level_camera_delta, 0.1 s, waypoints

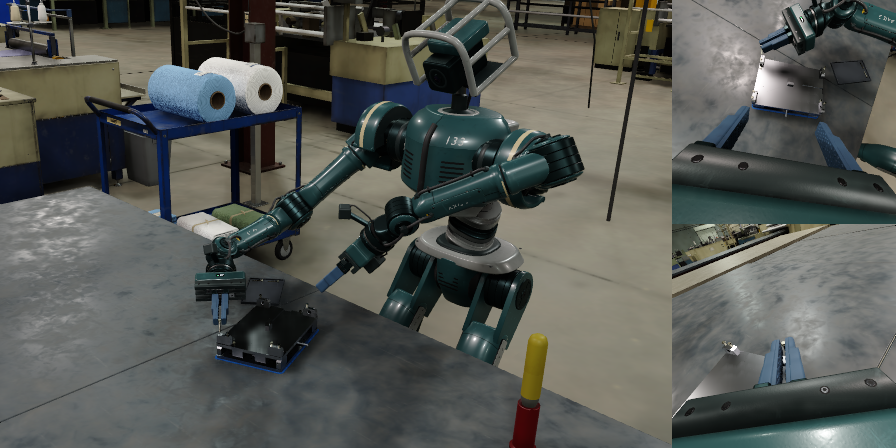R -225 724 1373, 12 33 -94, -99 2 -12, 6. L 14 608 1350, -61 74 27, 40 0 92, 90. Base. Camera 816, 1 34 94, 100 -3 0

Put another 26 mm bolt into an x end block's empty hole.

R500506500500500498494 L499501500 B500500500
